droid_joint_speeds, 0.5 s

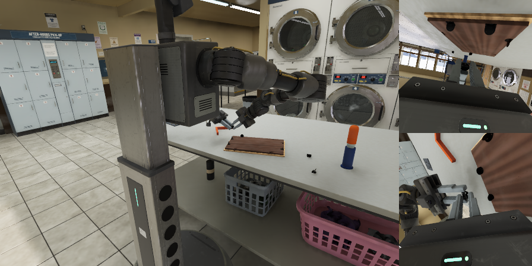R joints 74 31 -98 99 -31 6 -26, 501 -7 116, 0 77 -64, -1 -64 -77, 14. L joints 61 34 -85 95 -32 13 52, 502 18 105, -1 -87 -49, 100 -1 -1, 20. Torso joints 738. Base. Camera -520 -654 492, 70 63 -32, 66 -75 -5

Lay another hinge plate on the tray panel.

[0.00, 0.00, 0.00, 0.00, 0.00, 0.00, 0.00, 0.99, 0.00, 0.00, 0.00, 0.00, 0.00, 0.00, 0.00, 1.00, 0.000, 0.000, 0.000, 0.000]
